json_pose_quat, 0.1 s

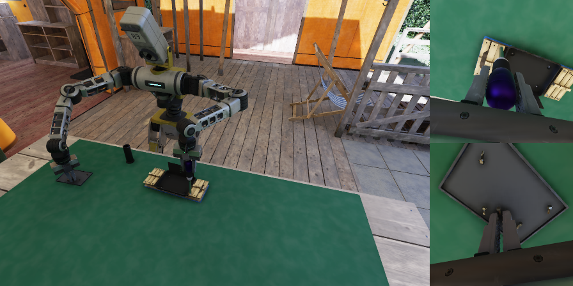R 542 -290 20, 0 0 -100, -87 50 0, 6. L 458 330 196, 0 0 -100, 10 -100 0, 35. Base. Camera 1111 638 852, -78 -23 -59, -30 95 2
{"right": {"position": [0.542, -0.290, 0.020], "rotation": [0.002, -0.502, 0.865, 0.001], "gripper": 0.006}, "left": {"position": [0.458, 0.330, 0.196], "rotation": [0.000, 0.999, 0.050, 0.001], "gripper": 0.035}, "base": [0.000, 0.000, 0.000]}

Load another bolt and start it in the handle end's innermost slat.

{"right": {"position": [0.542, -0.290, 0.015], "rotation": [0.003, -0.502, 0.865, 0.000], "gripper": 0.008}, "left": {"position": [0.458, 0.331, 0.196], "gripper": 0.000}}
